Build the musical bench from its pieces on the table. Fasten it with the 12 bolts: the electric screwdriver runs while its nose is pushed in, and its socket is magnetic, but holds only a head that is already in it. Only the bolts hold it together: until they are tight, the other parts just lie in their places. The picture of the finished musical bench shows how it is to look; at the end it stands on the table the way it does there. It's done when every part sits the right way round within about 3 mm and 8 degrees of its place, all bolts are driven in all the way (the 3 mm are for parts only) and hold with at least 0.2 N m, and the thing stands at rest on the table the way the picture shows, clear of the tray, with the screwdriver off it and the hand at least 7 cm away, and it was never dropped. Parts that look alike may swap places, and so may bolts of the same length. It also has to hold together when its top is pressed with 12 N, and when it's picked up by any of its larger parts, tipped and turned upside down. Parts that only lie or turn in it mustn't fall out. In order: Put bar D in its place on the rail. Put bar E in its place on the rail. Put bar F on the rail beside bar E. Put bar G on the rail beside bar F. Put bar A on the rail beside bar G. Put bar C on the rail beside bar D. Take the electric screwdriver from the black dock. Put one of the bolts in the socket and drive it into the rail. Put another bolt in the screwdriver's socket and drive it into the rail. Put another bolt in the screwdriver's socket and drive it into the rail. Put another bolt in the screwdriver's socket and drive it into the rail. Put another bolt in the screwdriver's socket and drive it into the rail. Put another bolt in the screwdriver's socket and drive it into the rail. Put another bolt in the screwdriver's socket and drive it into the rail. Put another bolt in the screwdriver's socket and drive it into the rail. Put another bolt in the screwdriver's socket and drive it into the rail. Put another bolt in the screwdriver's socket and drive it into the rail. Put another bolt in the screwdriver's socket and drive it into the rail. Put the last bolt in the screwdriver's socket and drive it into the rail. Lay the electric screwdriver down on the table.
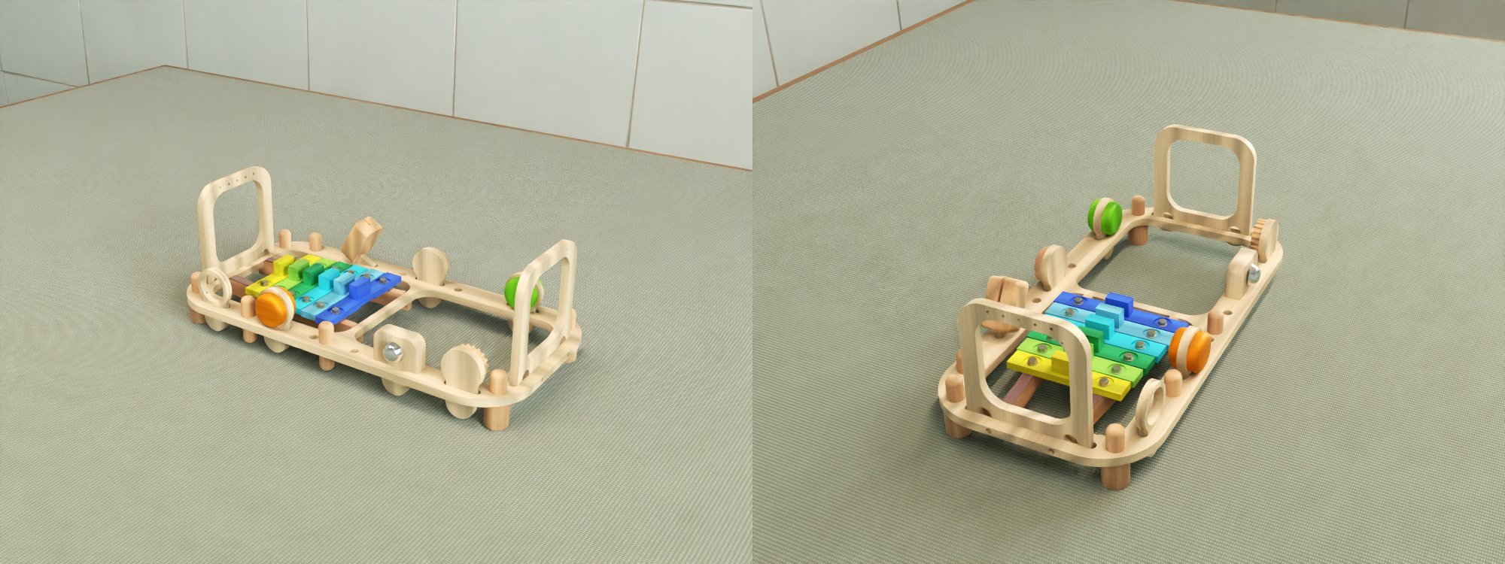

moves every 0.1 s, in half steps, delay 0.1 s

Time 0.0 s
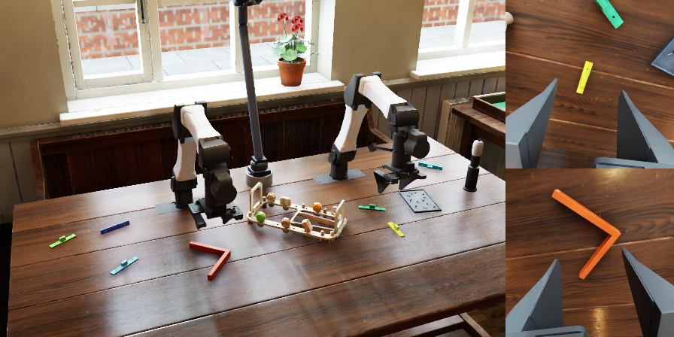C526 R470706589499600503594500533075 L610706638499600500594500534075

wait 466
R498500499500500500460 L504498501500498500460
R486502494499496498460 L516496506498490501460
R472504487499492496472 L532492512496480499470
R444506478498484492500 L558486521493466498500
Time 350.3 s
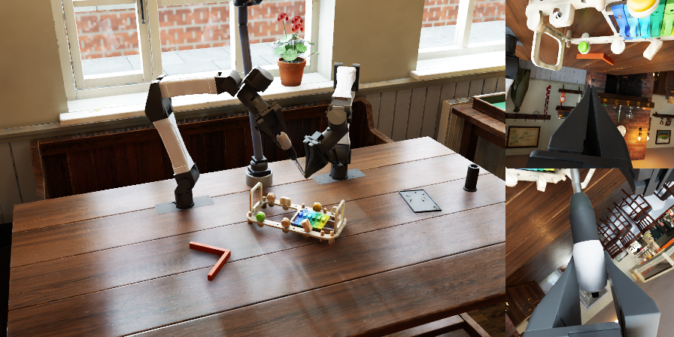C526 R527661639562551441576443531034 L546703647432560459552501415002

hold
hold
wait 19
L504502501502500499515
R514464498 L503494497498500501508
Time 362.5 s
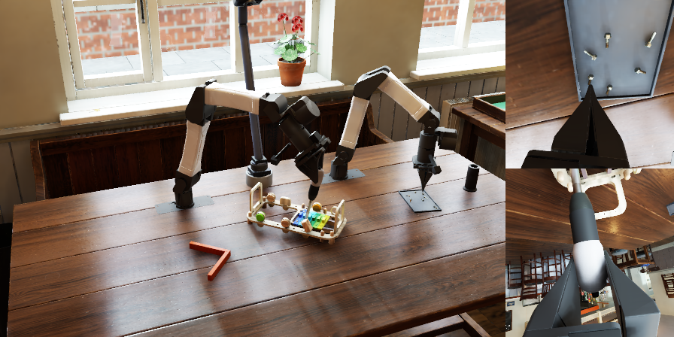C526 R551683618566570473543494590034 L648731679492599506402491516000

L494510493501502502500
L490508488501502502500
L489506484
L489500484500500500500
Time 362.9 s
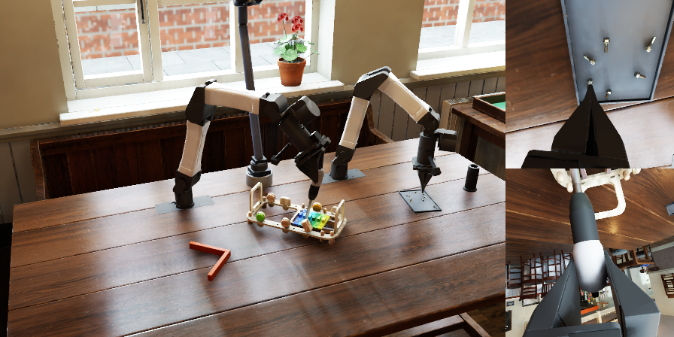C526 R551683619566570473543494590034 L647731678492599507402491517000

L490496486
L493490490
L496484493499500498514
L501480496499500498510
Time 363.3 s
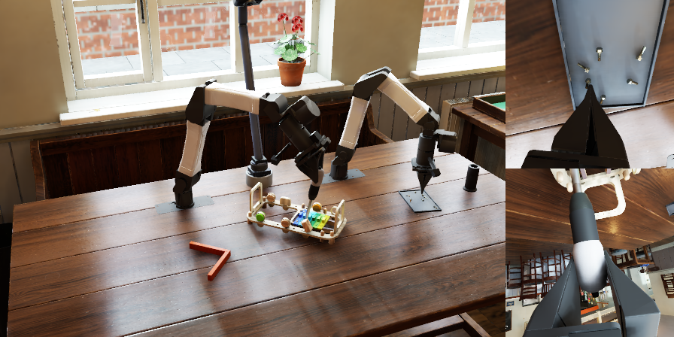C526 R551683619566570473543494590034 L646731676491599507402490517013

L505476496
hold
hold
hold
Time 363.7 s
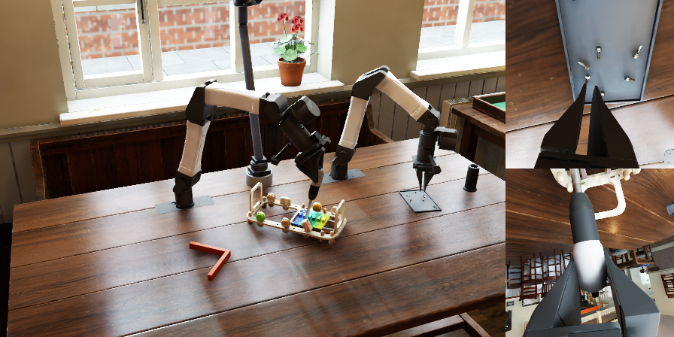C526 R551683619566570473543494590034 L646728676492599507402491517010

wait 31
R513466496
R515468494
R515472494
R517472493
R517474493
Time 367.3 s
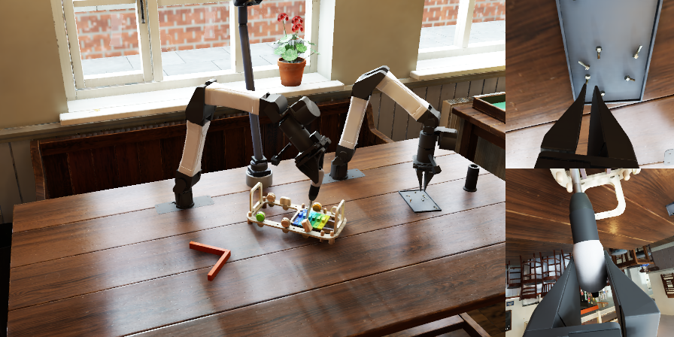C526 R551683619567569473543494590034 L646728676492599507402491517010

R517472495
hold
R515472494
R515474494
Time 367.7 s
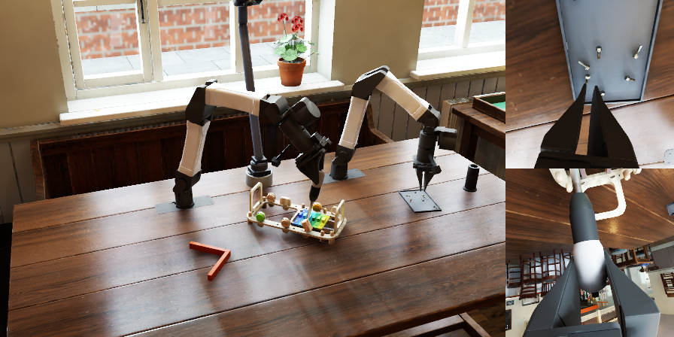C526 R551684619567569473543494590034 L646728676492599507402491517010

R515476494
hold
hold
hold
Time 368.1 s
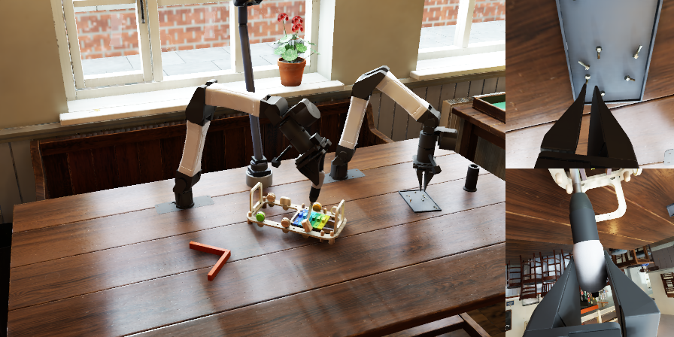C526 R552684619567569473543494590034 L646728676492599507402491517010

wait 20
R512470497493500483500
R508468498491500482500
R504466501490500480500
R502460499490500478500
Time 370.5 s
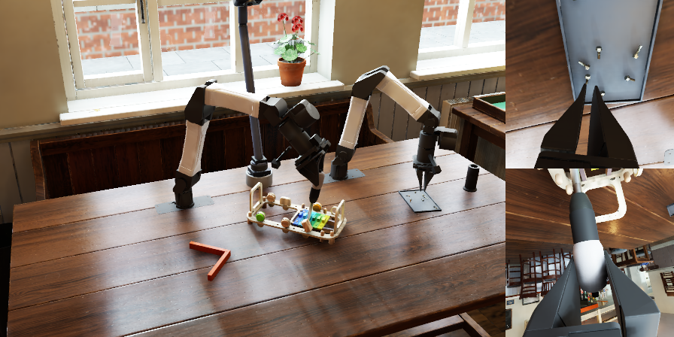C526 R551685619568568472543494590034 L646728676492599507402491517010

R504460501 L499494498499500498500
R507462502491500482500
L500494500
hold
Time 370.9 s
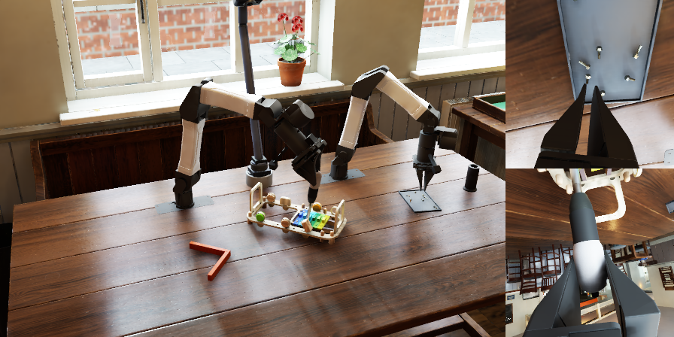C526 R549685620570565471543495590034 L647728676493599507402491517010

hold
hold
hold
R513462496494500485500
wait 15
R514462498
R513464496
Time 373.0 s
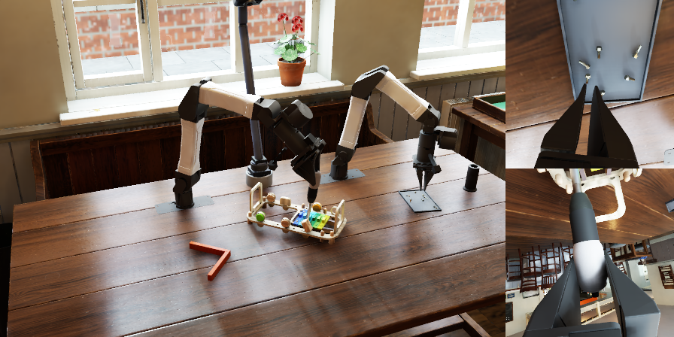C526 R549685620571565471543494590034 L646728676492599507402491517010

hold
R512466497
R513466496
R515468496
R517468495
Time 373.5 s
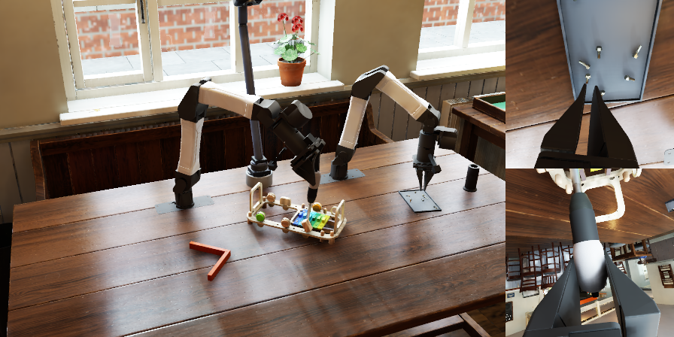C526 R549685620571564471542494590034 L646728676492599507402491517010

R521468492
R521468492
hold
R519470493
R513474496
R508480500
R500486500
R499490502
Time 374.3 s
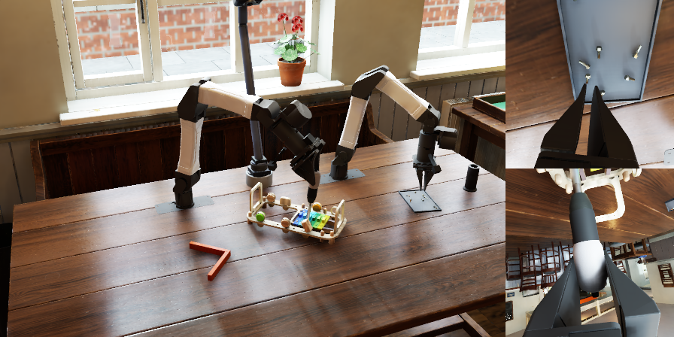C526 R549685620572563470542494590034 L646728676492599507402491517010

R497492503495500489500
R492494502495500489500
R490494507494500487500
R488496510494500487500
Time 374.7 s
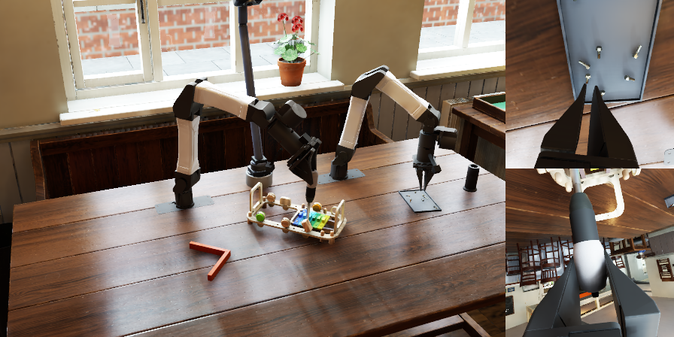C526 R547685621574559469542494590034 L646728676492599507402491517010

R486498508494500487500
R487500506495500489500
R490500503
hold
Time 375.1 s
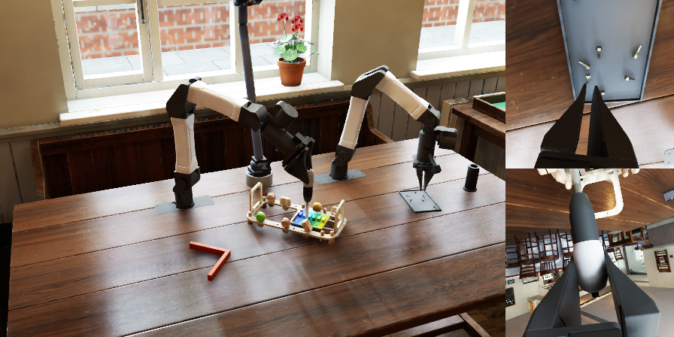C526 R544685622578553467542494591034 L646728676492599507402491517010

hold
hold
R500500500499500498500
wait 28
R500504500500500500500 L500500500
R499516498504500507500 L501506504500496500500
R496530499506500515500 L504516507502492499500
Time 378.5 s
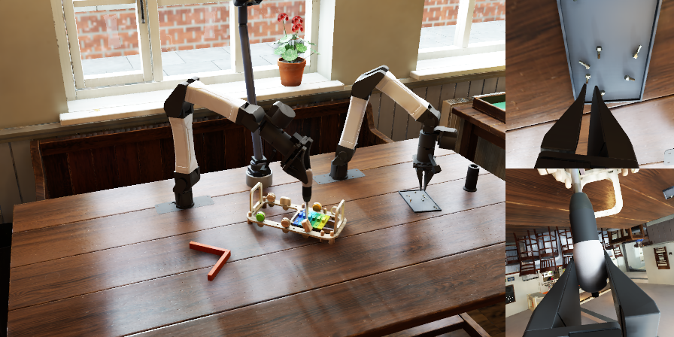C526 R544685622578553467542494591034 L647728676492599507402491517010

R487552504510502522500 L504522507502488499500
R472572510512502528500 L504526507502486499500
R458590514514502536500 L501524504
R447608519518502541500 L501520502
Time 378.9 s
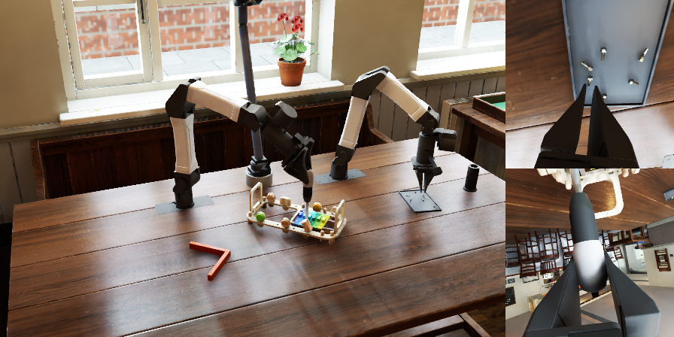C526 R544685622577555467542495591034 L647730677493600507401492511010

R434622523520502548500 L501514504
R427632529523500552500 L499510504
R425634529523500554500
R423634530 L497508505502498501500
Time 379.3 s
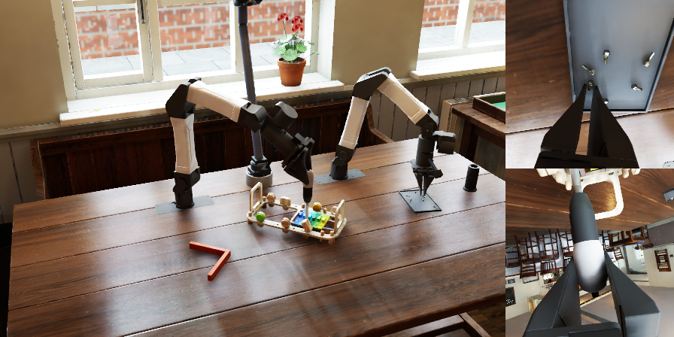C526 R544686622577555468542495591034 L647733677493600507401492510010

R425634529523502554500
L499508504502498501497
hold
hold
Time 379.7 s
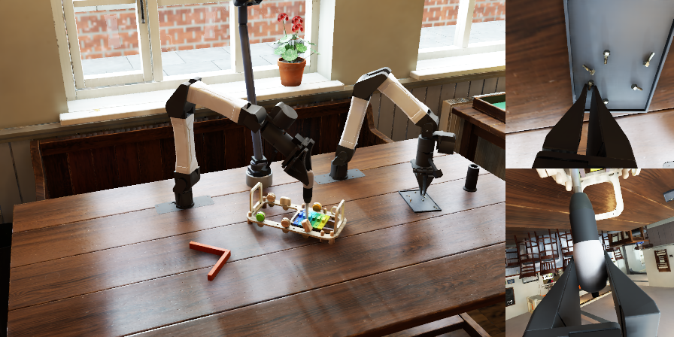C526 R544687622577555468542495591034 L647733676493599507401492510004

hold
hold
hold
L497508505502498501497
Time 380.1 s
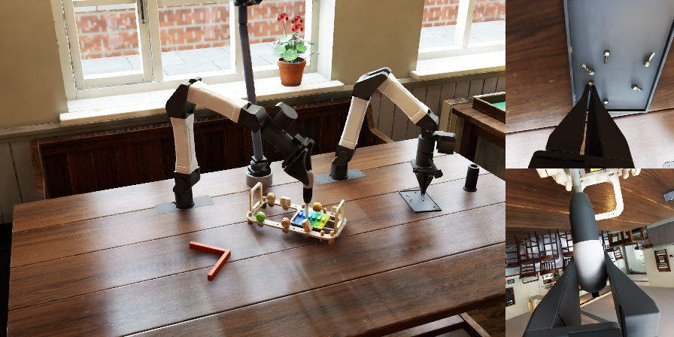C526 R544687622577555468542495591034 L647733676493600507401492509004

hold
R425630529
hold
hold
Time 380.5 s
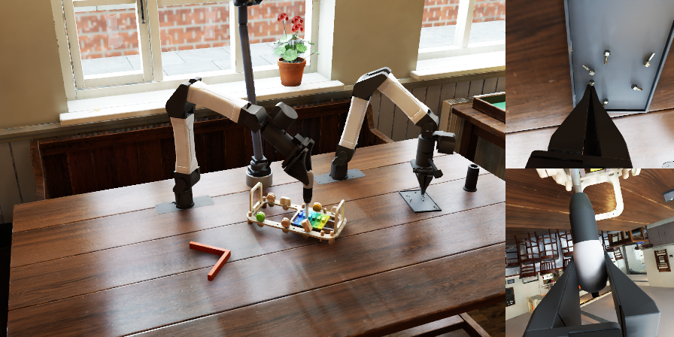C526 R544687622577555468542495591034 L647733677493600507401492509002

L497508505502500501507
hold
R425630527
hold
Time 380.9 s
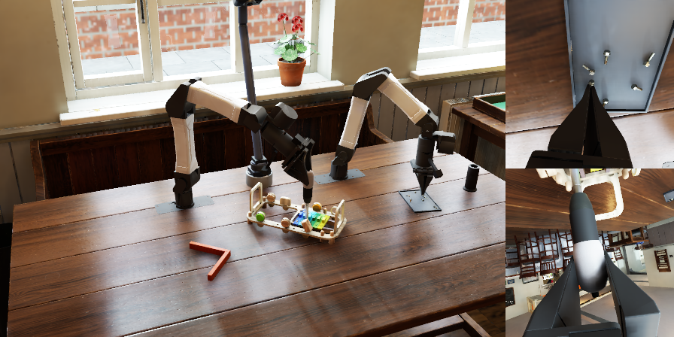C526 R544687622577556468542495591034 L647733677493600507401492509002

hold
R423628530
hold
hold
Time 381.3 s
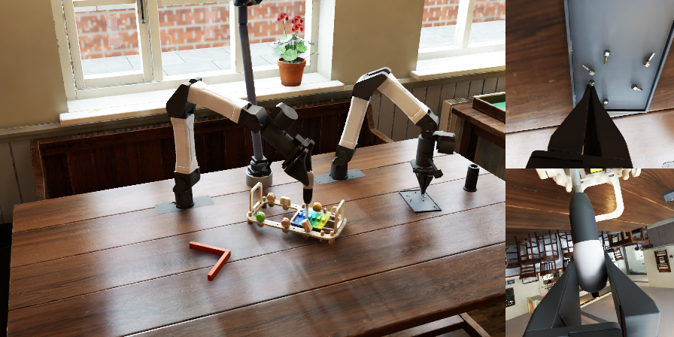C526 R544687622577556468542495591034 L647733677493600507401492509002

hold
hold
hold
R425630529
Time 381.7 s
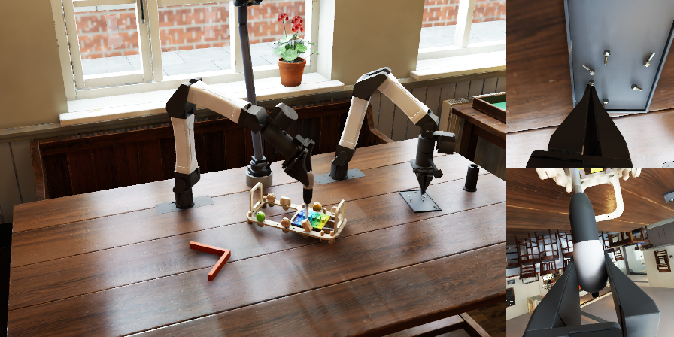C526 R544687622577556468542495591034 L647733677493600507401492509002

hold
hold
hold
hold
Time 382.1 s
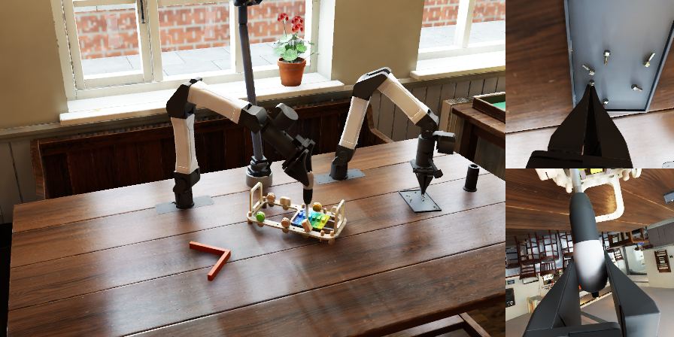C526 R544687622576556468542495591034 L647733677493600507401492509002

hold
hold
hold
hold
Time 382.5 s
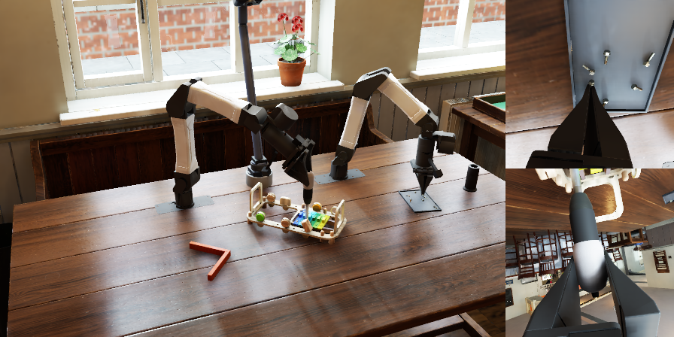C526 R544687622577556468541495591034 L647733677493599507401492509002

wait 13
L499506504
R430618526522504548500 L499500502
R437606522519504545500 L500492500500500500500
R449590518516504537500 L503492503
R460572513514504529500
R471554508510504522500
R483536505506502515500
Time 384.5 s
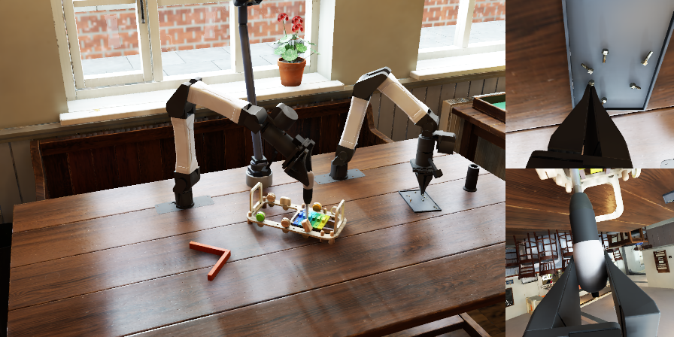C526 R545687622577555468542495591034 L647732677492599507401491509002

R491522505503502510500
R498512507498502507500
R506510513491502511500
R512510522483502513500
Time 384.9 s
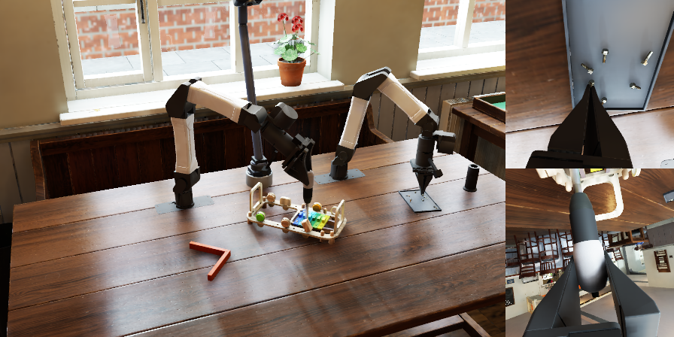C526 R545686623577555467542496591034 L647732677492599507401491509002

R518510528479500514500
R519510530477500515500
R519508532477502513500
R522506533474502511500
